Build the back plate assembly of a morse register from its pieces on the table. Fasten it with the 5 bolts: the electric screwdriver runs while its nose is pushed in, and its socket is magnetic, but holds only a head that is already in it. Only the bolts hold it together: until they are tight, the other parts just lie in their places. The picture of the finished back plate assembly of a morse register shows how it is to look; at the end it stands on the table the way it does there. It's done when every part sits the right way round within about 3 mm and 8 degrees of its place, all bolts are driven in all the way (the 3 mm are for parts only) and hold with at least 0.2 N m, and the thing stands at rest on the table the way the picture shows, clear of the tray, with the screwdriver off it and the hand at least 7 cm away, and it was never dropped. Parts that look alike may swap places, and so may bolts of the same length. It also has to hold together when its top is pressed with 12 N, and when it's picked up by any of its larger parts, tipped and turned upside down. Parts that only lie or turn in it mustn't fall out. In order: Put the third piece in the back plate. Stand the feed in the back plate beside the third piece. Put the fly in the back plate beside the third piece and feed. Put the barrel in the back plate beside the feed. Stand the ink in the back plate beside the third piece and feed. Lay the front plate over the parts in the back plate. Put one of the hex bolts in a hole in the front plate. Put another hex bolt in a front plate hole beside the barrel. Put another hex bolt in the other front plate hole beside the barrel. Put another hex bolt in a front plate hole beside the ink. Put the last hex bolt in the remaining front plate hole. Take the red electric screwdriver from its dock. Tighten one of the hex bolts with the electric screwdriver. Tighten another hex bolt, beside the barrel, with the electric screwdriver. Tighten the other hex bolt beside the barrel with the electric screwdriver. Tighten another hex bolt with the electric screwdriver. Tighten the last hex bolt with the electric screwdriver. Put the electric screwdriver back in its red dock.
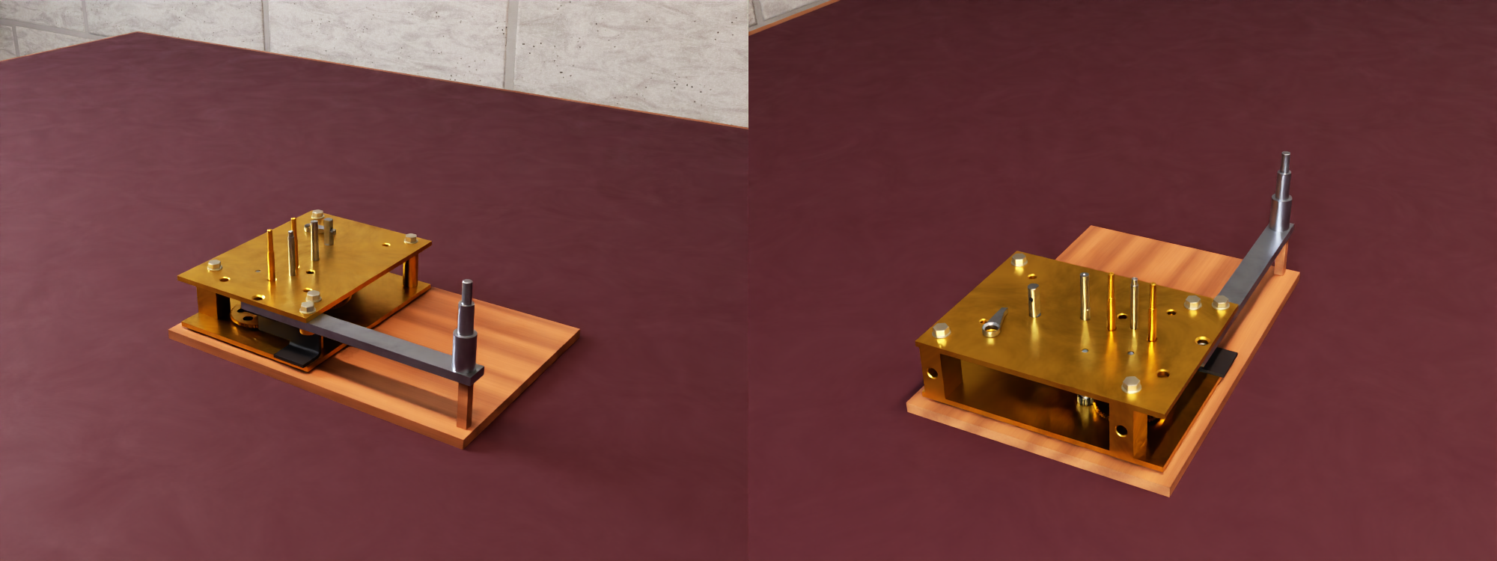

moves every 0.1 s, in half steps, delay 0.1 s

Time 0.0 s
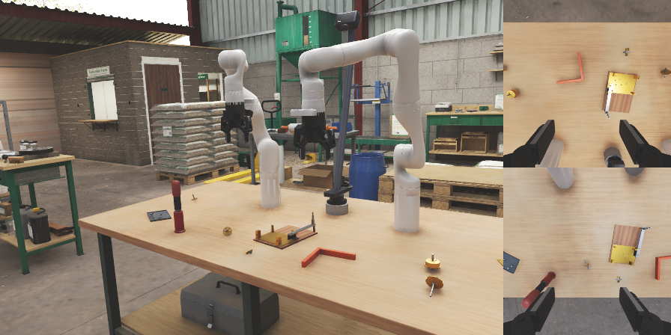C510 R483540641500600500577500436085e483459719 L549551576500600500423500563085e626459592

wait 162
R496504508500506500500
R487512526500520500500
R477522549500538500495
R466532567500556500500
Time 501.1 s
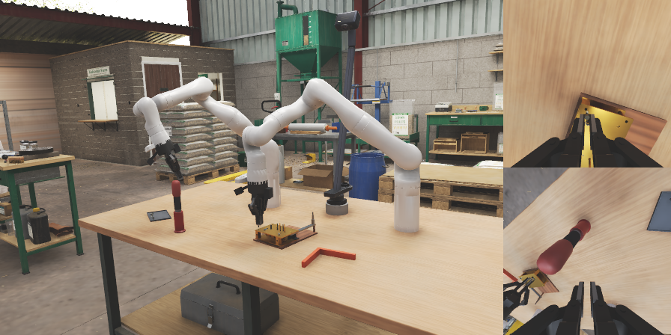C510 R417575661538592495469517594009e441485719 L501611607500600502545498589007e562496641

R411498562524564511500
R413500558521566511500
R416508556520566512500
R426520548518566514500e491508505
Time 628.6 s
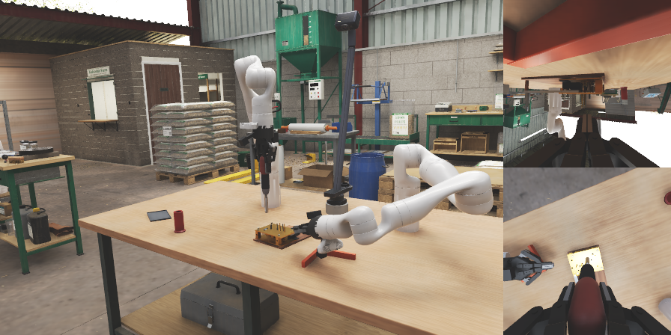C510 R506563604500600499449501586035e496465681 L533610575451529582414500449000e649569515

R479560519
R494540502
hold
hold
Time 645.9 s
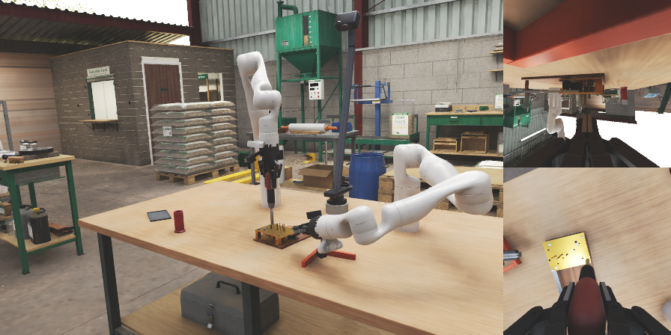C510 R514580620499600499449500586035e501461688 L533610575451529582414500449000e649569515

hold
hold
hold
R500518503
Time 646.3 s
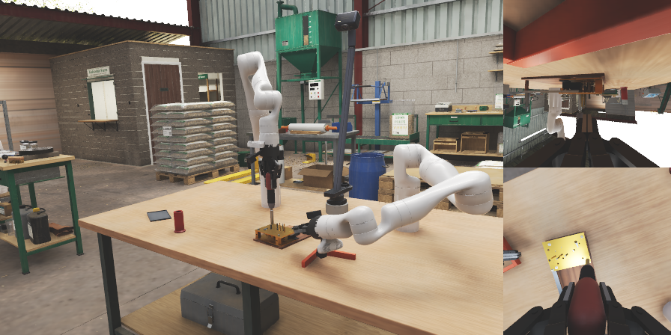C510 R514580620499600499449500586035e500461688 L533610575451529582414500449000e649569515

hold
hold
hold
hold
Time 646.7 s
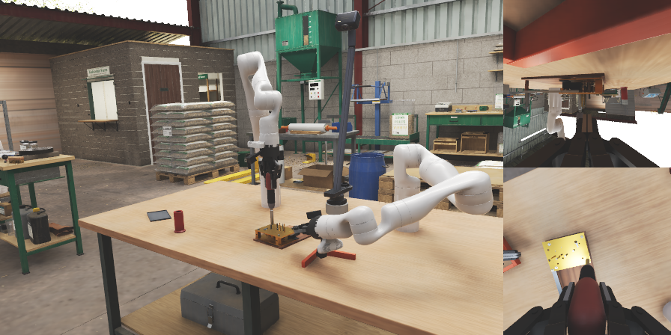C510 R514580620498600498448501586035e501461688 L533610575451529582414500449000e649569515

hold
hold
hold
hold
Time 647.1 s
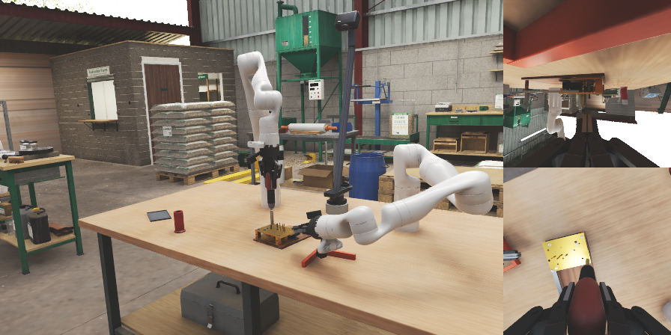C510 R514580620499600499449501586035e501461688 L533610575451529582414500449000e649569515

hold
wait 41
R500514503
R500508503
R500500503
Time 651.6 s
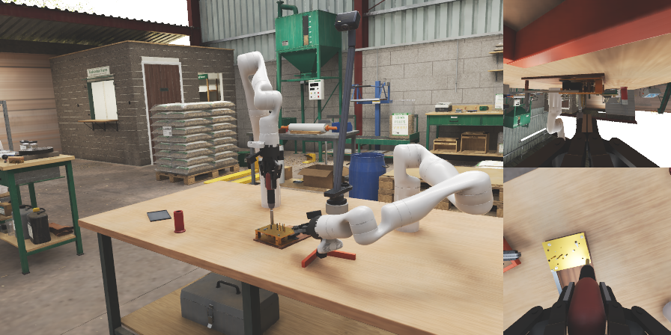C510 R514580620499600498449501586035e501461688 L533610575451529582414500449000e649569515

R501494502
R503492500
R500490500
R502466499
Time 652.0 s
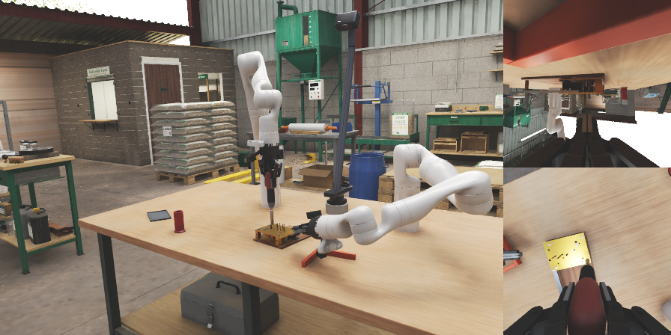C510 R514579620499600498449501586035e501461689 L533610575451529582414500449000e649569515

R503430498
R517414486
R538422470
R561448452
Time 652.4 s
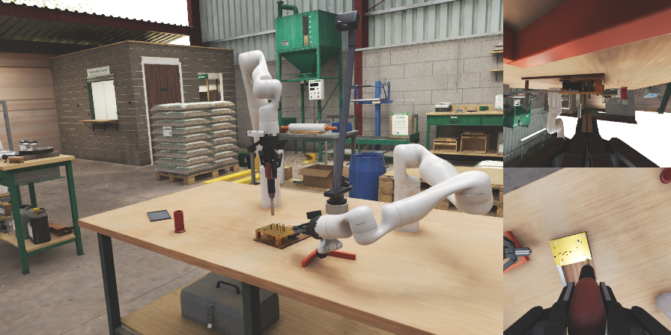C510 R515568619499600498449501586035e502459693 L533610575451529582414500449000e649569515

R574476439
R571514439
R558546444e509534424
R536564462
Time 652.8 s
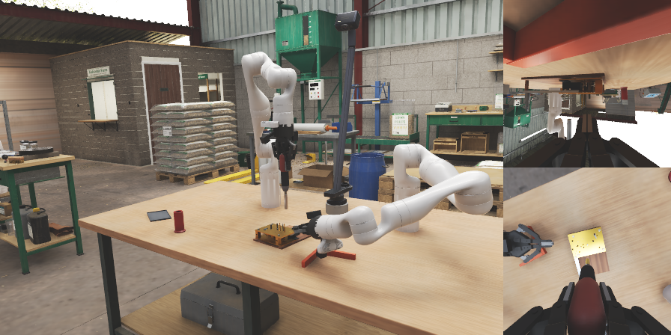C510 R529562608499600499449500586035e506463682 L533610575451529582414500449000e648569515

R518562481
R503542495
R500520500
hold
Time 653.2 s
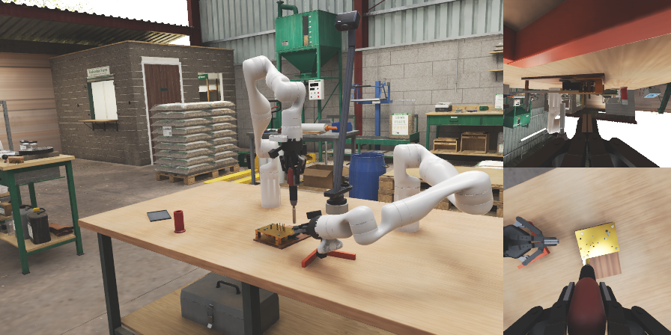C510 R534575603499600499449500586035e506468672 L533610575451529582414500449000e649569515

hold
hold
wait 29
R499498498
R496500498
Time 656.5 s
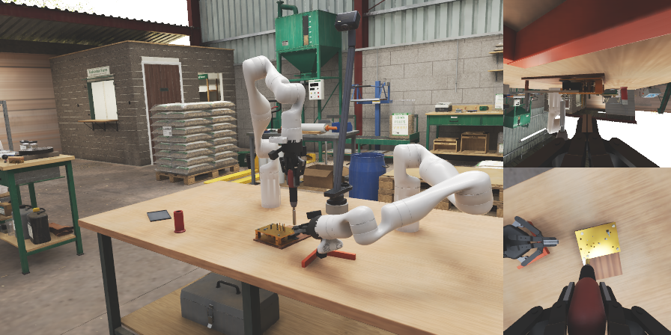C510 R534575603499600499449501586035e506468672 L533610575451529582414500449000e649569515

R495502497
R493502498498500501500
R493502498
R492502496
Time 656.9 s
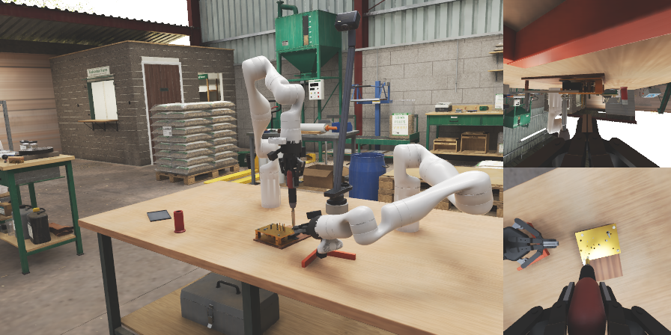C510 R533576603499600498449501586035e506468672 L533610575451529582414500449000e649569515

R493502498
R496504498
R500504500
R500504500
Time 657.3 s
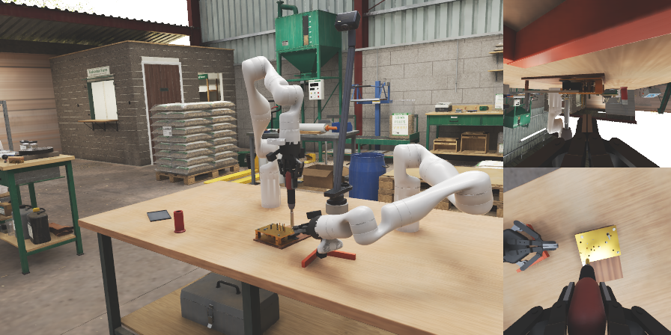C510 R532577602499600498449501586035e506468672 L533610575451529582414500449000e649569515

R502504499
R502502499
R501504502
R501506502
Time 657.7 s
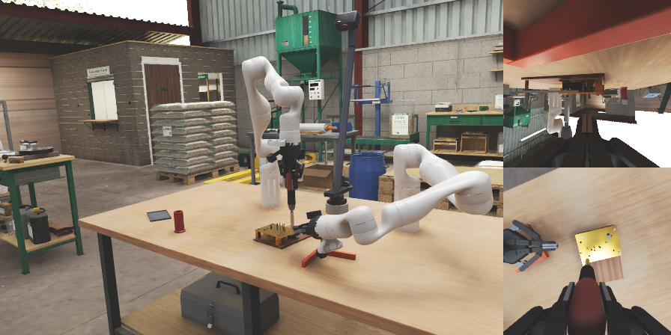C510 R532577602499600498449501586035e506468672 L533610575451529582414500449000e649569515

R501508502
R500510500
R498512501500500500500
R498512501
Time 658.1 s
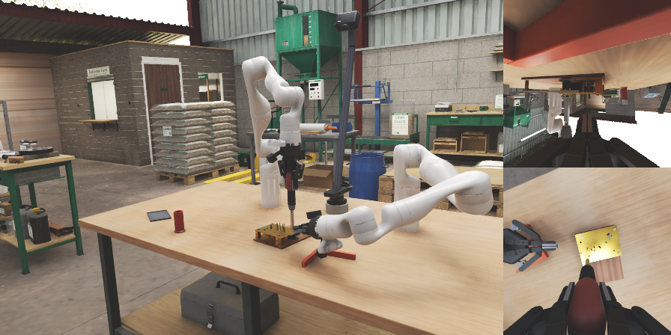C510 R532578602498600498449501586035e506468671 L533610575451529582414500449000e649569515

R500512503
R501512502
R501512502
R501510502
